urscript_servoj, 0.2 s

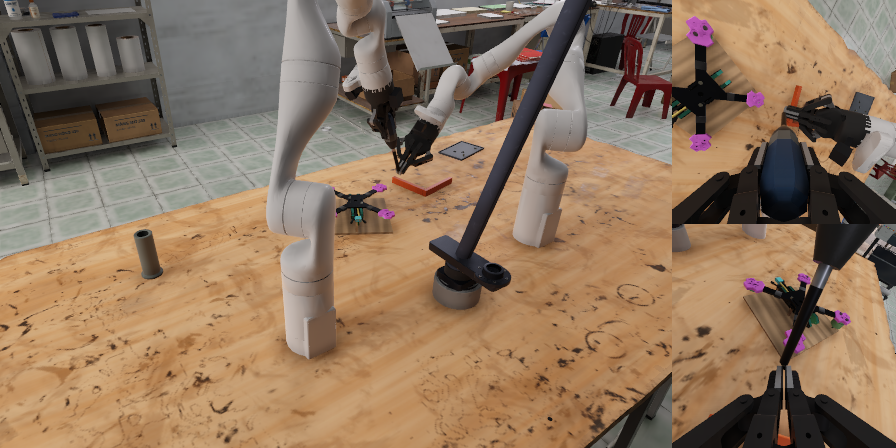R joints -51 67 -60 109 8 43 121, 428 -203 851, -15 76 -63, 87 41 28, 2. L joints 49 23 3 97 -18 39 -60, 398 -115 997, 13 -40 -91, 39 -82 41, 34. Camera -542 664 1433, 72 -47 -52, -55 -84 0
servoj([-0.8825, 1.1675, -1.0524, 1.9013, 0.1379, 0.7537, 2.1185]) # right
rq_move(249) # right
servoj([0.8508, 0.4022, 0.0437, 1.6860, -0.3180, 0.6820, -1.0386]) # left
rq_move(154) # left

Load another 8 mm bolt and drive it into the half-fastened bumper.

servoj([-0.8549, 1.1472, -1.0230, 1.8802, 0.0987, 0.7856, 2.0425]) # right
rq_move(255) # right
servoj([0.8446, 0.4039, 0.0390, 1.6855, -0.3244, 0.6848, -1.0307]) # left
rq_move(183) # left
